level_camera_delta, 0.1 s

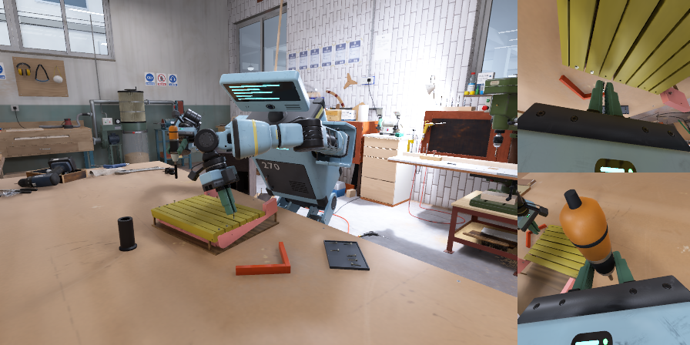R -335 168 1157, -17 56 -81, -98 0 21, 35. L -82 290 806, 33 91 -24, 56 2 83, 6. Base. Camera 1153, 0 22 98, 100 0 0

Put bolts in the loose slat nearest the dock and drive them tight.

R500499500500500500465 L500504500500500500494 B500500500
